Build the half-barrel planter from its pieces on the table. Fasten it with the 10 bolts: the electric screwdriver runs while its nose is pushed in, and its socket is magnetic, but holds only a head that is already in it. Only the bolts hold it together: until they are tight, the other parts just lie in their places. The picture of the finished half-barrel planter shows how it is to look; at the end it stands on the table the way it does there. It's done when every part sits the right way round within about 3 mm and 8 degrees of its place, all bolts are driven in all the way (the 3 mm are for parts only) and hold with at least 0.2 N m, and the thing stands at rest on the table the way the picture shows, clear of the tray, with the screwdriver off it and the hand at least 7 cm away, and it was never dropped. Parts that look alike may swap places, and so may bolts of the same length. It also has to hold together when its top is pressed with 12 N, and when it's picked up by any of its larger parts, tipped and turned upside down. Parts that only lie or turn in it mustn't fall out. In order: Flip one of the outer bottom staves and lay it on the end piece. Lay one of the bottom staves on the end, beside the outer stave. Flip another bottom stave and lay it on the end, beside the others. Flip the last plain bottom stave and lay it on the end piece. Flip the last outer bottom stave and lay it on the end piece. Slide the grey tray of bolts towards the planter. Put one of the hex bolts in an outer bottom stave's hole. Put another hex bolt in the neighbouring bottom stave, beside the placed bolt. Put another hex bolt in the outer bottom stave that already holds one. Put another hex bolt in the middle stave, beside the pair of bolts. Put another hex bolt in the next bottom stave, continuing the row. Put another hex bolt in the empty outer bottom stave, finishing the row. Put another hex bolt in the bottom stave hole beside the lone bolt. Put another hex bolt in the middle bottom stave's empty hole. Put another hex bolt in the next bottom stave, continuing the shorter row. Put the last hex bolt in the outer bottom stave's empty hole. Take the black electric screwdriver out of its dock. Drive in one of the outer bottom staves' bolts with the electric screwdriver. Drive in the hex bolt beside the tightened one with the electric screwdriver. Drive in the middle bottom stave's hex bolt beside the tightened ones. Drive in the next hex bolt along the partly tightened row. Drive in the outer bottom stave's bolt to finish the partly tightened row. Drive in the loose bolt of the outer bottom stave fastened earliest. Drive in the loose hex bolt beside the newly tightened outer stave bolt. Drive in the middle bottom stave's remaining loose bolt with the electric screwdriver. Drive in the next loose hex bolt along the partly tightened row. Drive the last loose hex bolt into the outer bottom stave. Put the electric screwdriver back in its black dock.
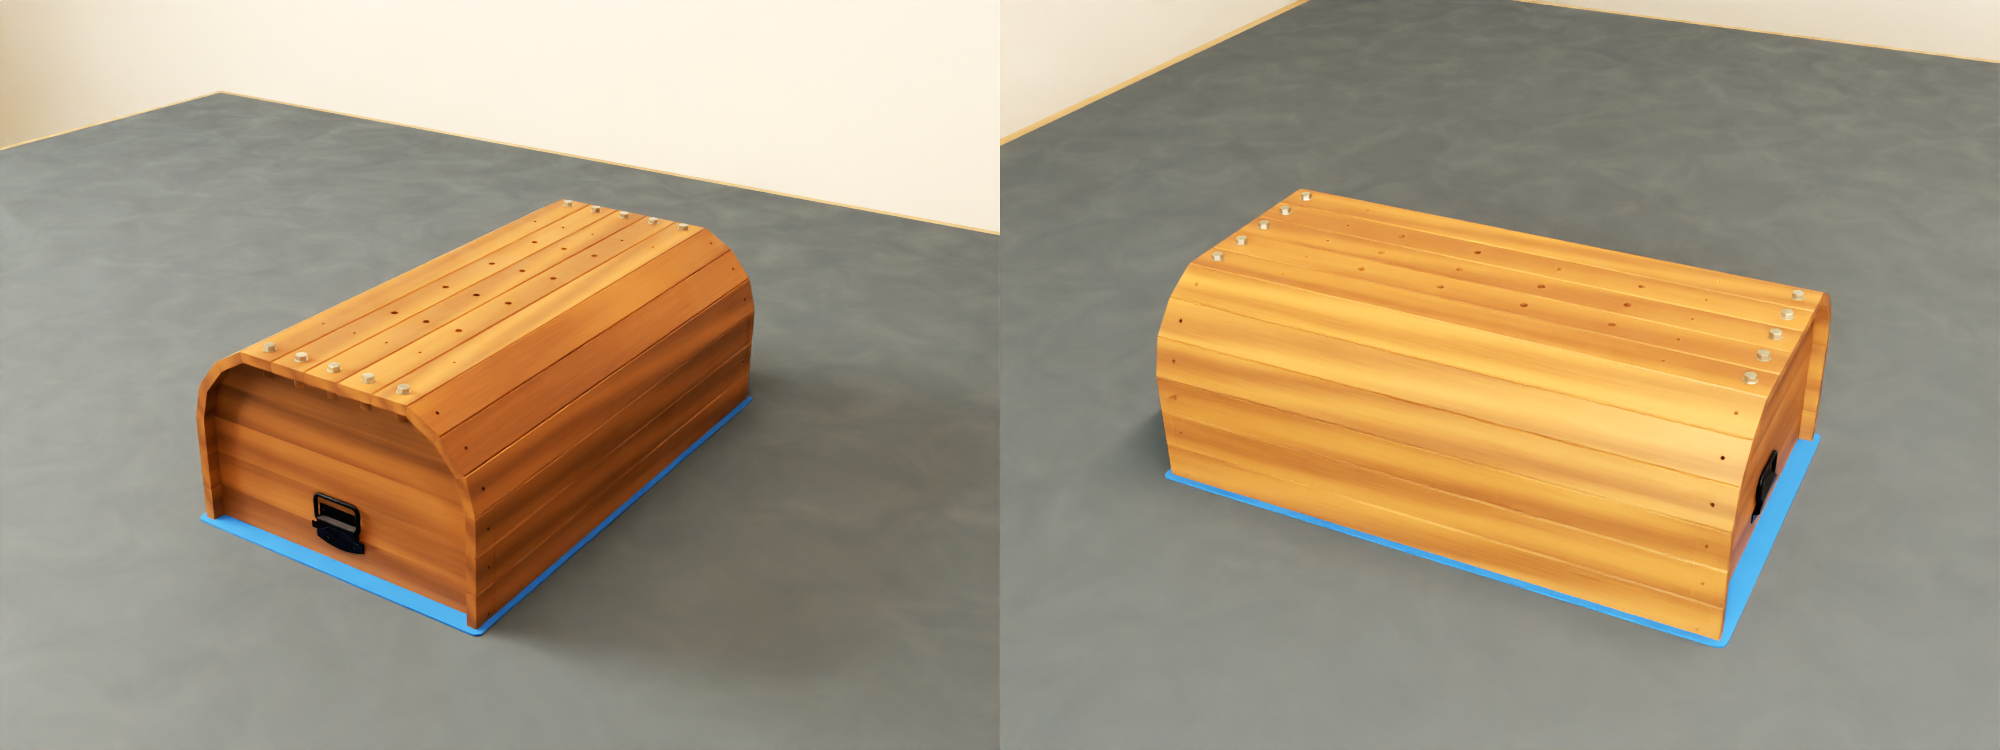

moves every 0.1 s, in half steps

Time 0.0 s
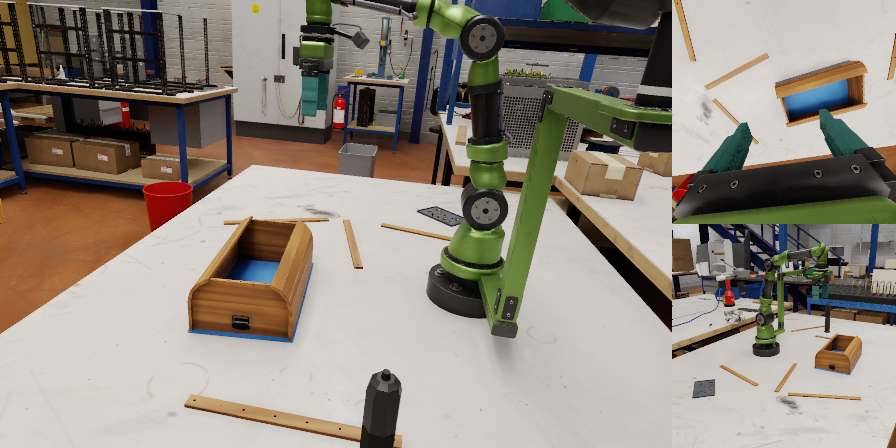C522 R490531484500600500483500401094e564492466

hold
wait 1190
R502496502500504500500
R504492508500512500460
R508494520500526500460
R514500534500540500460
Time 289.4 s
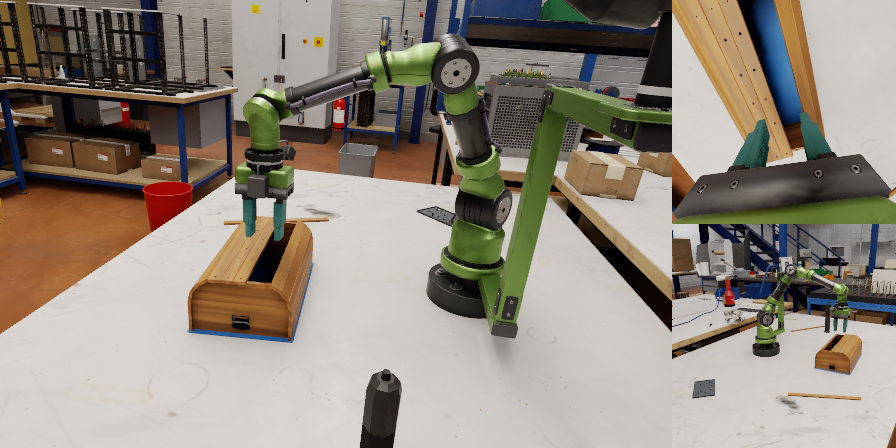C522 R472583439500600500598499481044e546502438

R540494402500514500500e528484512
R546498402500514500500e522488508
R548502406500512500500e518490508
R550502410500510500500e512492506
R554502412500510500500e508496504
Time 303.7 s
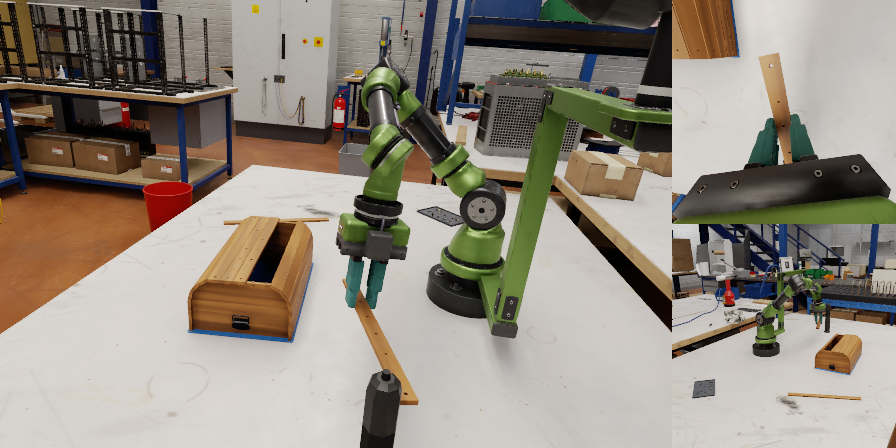C522 R512588397491599490598511518020e524514477

R436486588506486506500
R438486588506486504500e524506570
R438488588506486504500
R438492590506488502500
R438492590506488502500
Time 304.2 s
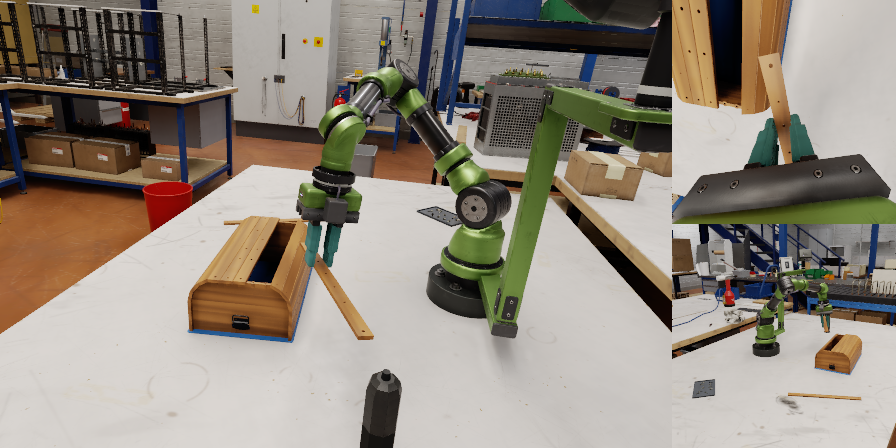C522 R495585422489599493594513531020e532515495

R438490590506488502500
R438488590508488502500e522508538
R440490592508488500500
R440492594506490498500
R440496594504490498500
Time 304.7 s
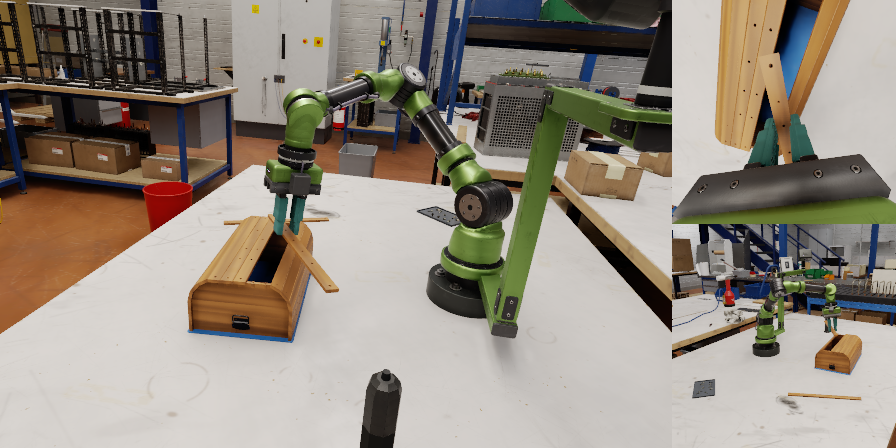C522 R479582448490599497590510542020e538516505

R442500592504490498500
R442502590506492498500e496516514
R444504590504492496500
R448504590502492494500
R450506590502494492500
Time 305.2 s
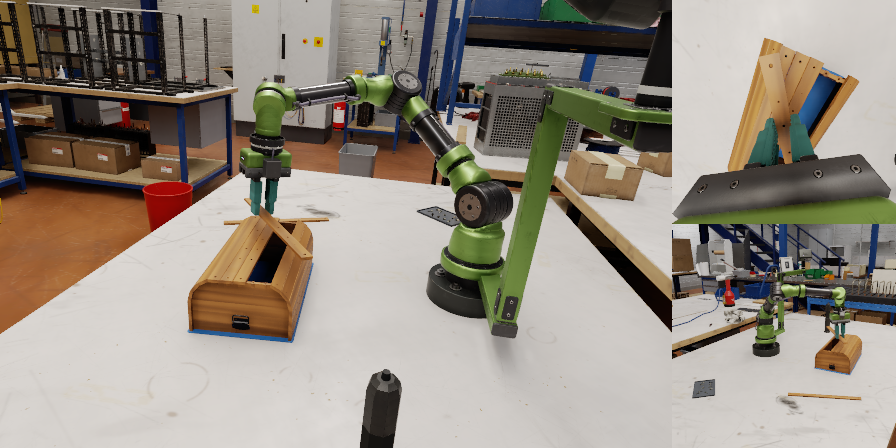C522 R464583473494600499587505549020e537520509

R452514588502494492500e474526502
R458522578502496494500
R470532558500498494500
R480536536
R490532518
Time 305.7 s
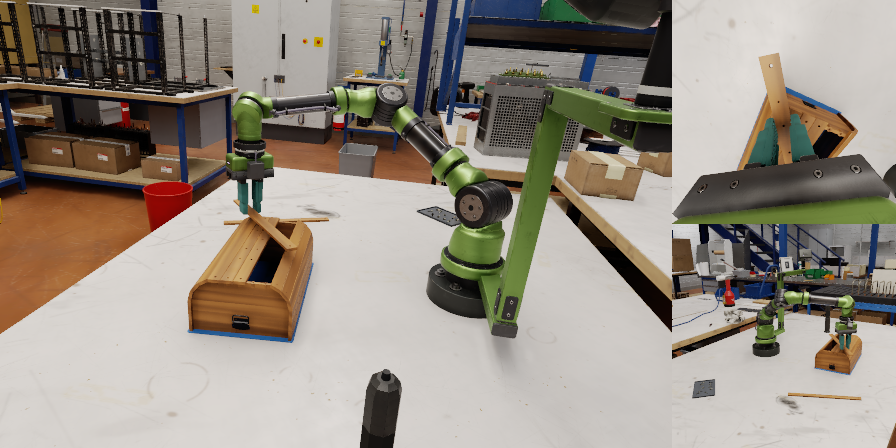C522 R455591490500600500586500551020e531528510

R496524506
R498512500
R500506500
hold
hold
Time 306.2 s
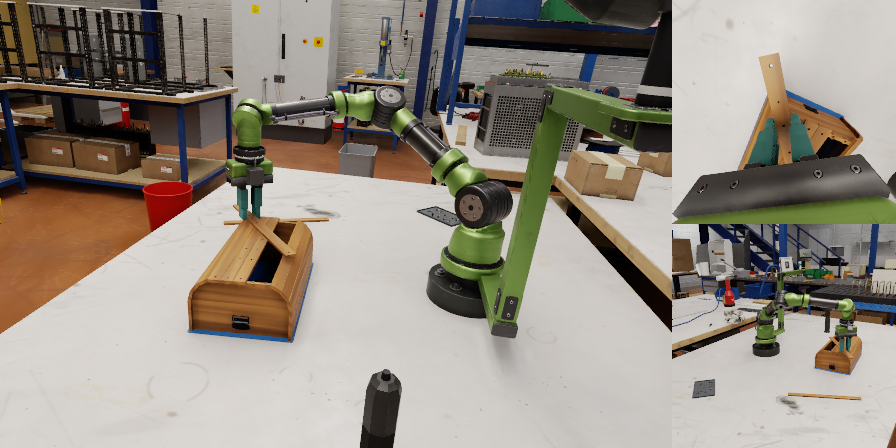C522 R455594490500600500586500551020e530529510

hold
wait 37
R500500500500500498516
hold
R500500500500500500500
hold
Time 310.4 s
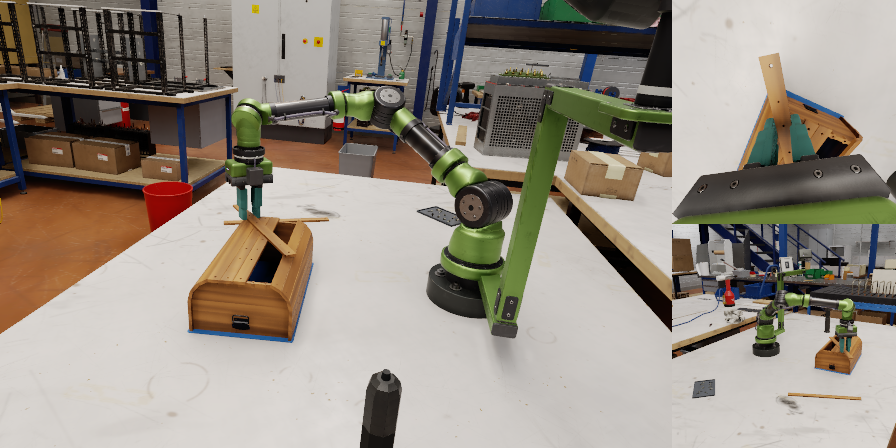C522 R455594490500600500586500551029e530529510

hold
hold
R500498500
R500494500
R500486500500502500500
R502478500498510498500
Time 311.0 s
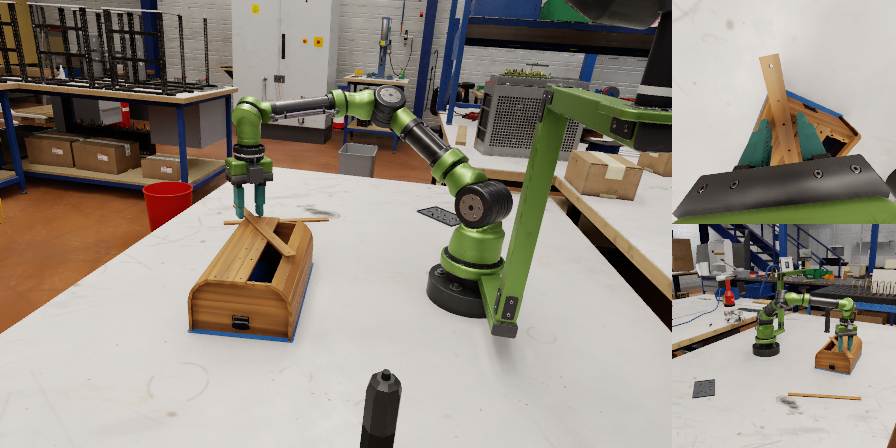C522 R455592490500600500586500551036e530528510

R502474500496522496500e498498496
R502476502494536492500
R502480502492548490500
R504484502492558488500
R504488502492562486490
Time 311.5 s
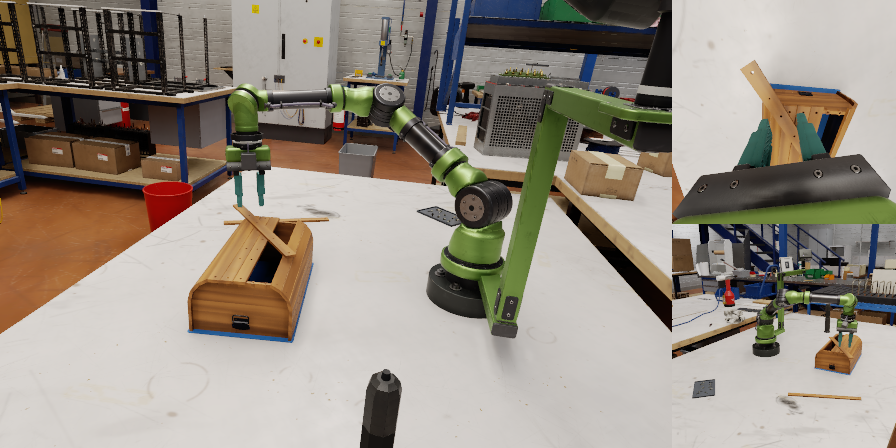C522 R456586490506599492599495516036e529528508

R504490500492564484500e490510498
R504494502492564484500
R502494502494564484500
R502494504494564484500
R502496504496564484500
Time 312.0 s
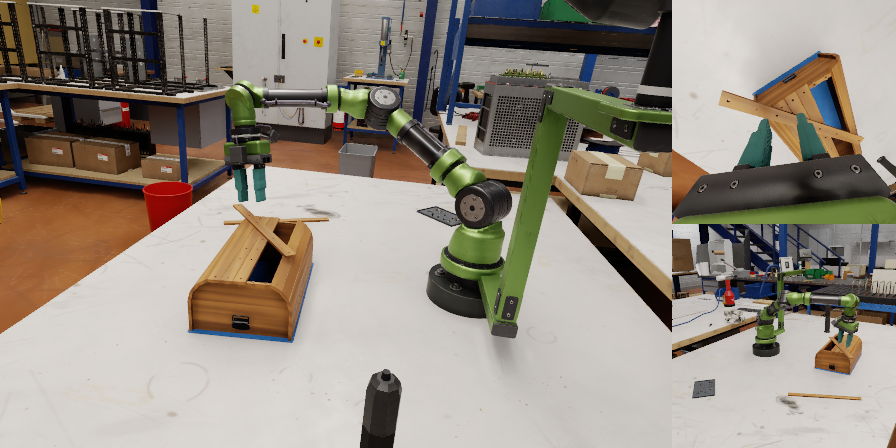C522 R456584491513597481591481462036e527530507

R504496504496564482500e500510508
R502496504496564482500
R502496508496564482500
R504496508496562482500
R504498508496562480500
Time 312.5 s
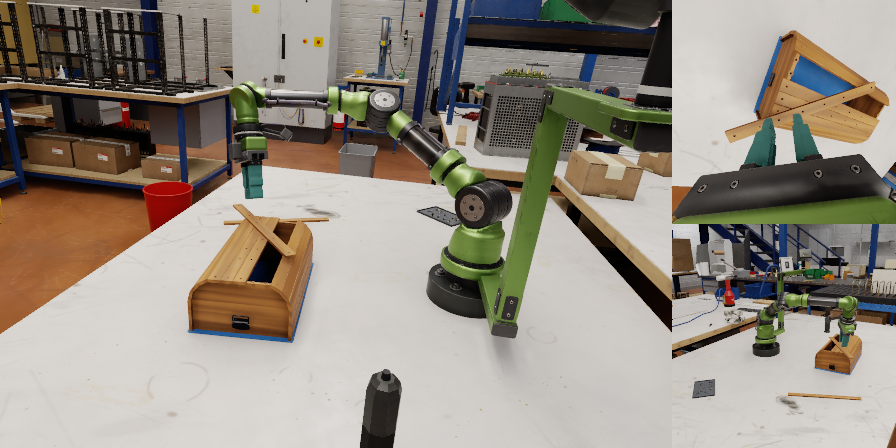C522 R457583492513594467543465417026e528531510

R502498508496564480500e508508514
R502498508496564480500
R502500508496562480500
R502500508494562478500
R502500508494562478500
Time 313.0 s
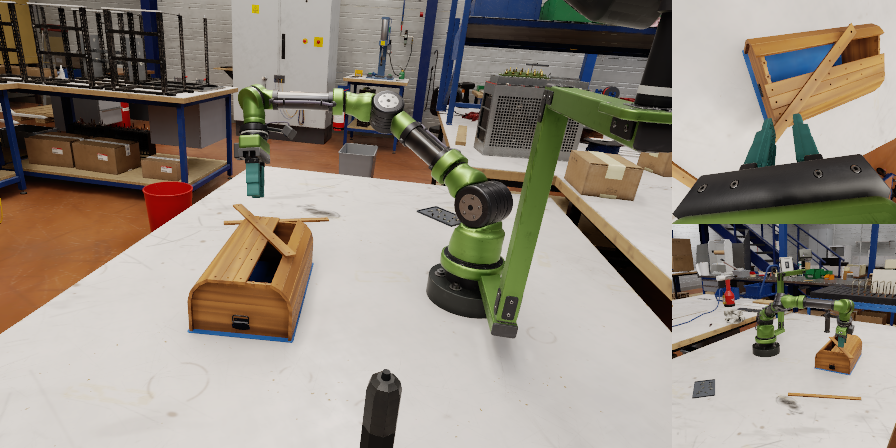C522 R458582495508590457481459411026e531532513

R502502508494562478500e520504522
R500502510492564478500
R500504510490562478500
R500502510490562478500
R500502510488562478500
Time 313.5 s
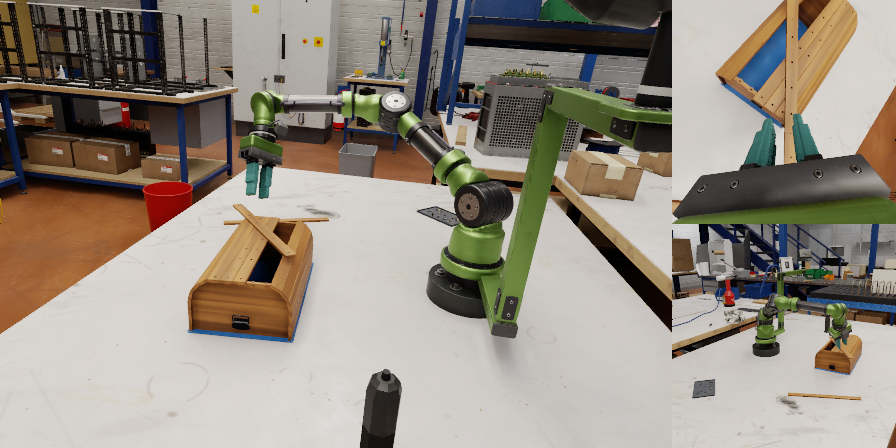C522 R458583497498585447427463442026e536532518

R500502510486562478500e526502520
R498502510486560476500
R498504510484560476500
R498504510482560478500
R500504510478558478500
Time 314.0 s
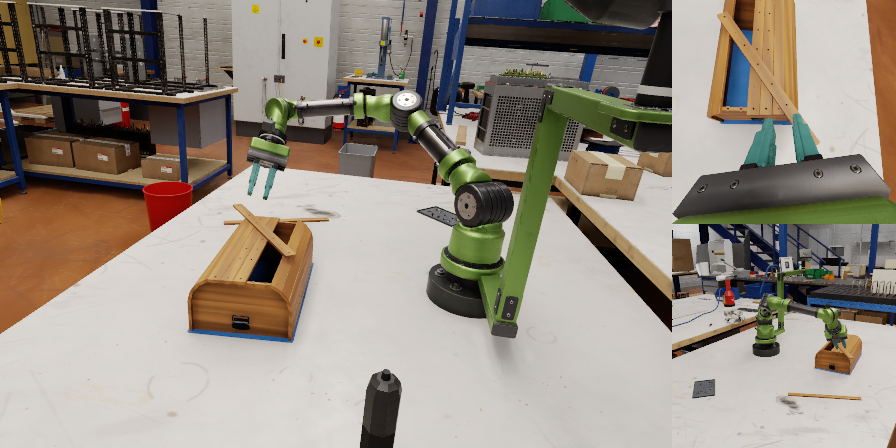C522 R458584500484579440403478498026e544532523

R500504510476558476500e528488508
R498504512476558476500e522474494
R498504510474556478500e518464484
R498506510470554478500e514464482
R498506510468554478500e510466480
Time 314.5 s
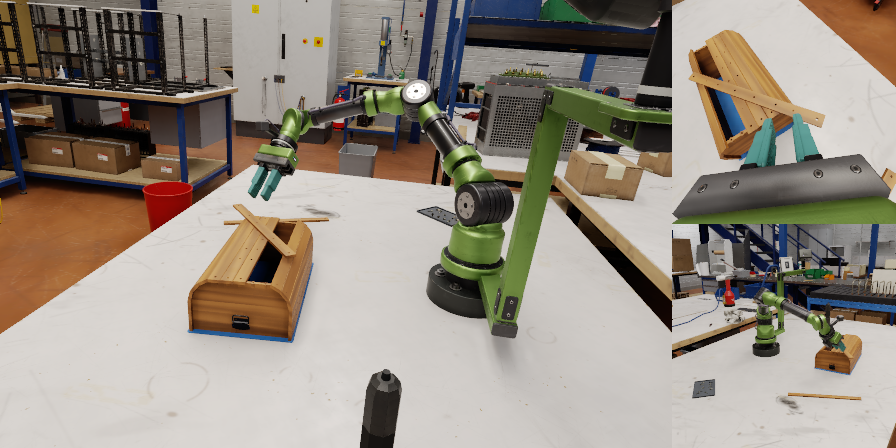C522 R457585503466568435414506551026e550525521

R496504510466552480500e506470478
R496504508464550480500e502472478
R496504508460550480500e498478478
R496504508458548482500e494482480
R496504510456546484500e492488484
